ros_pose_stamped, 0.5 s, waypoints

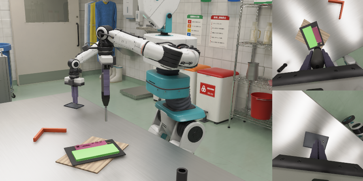R 507 -416 792, 0 1 -100, -68 73 1, 2. L 483 253 1041, 0 0 -100, -14 -99 0, 38. Base. Camera 831 1484 1400, -36 -89 -27, -93 37 1
right_pose: {position: {x: 0.5071, y: -0.4164, z: 0.7919}, orientation: {x: -0.368, y: 0.930, z: 0.005, w: 0.004}}
right_gripper: {position: 0.0018}
left_pose: {position: {x: 0.4826, y: 0.2533, z: 1.0412}, orientation: {x: 0.998, y: -0.070, z: -0.001, w: 0.000}}
left_gripper: {position: 0.0379}
base: {forward: 0.0000, left: 0.0000, turn_left: 0.000}

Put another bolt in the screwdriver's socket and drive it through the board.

right_pose: {position: {x: 0.5051, y: -0.3402, z: 0.8419}, orientation: {x: -0.431, y: 0.888, z: 0.130, w: 0.089}}
right_gripper: {position: 0.0000}
left_pose: {position: {x: 0.4814, y: 0.2534, z: 1.0433}, orientation: {x: 0.998, y: -0.070, z: 0.000, w: 0.000}}
left_gripper: {position: 0.0279}
base: {forward: 0.0000, left: 0.0001, turn_left: 0.000}
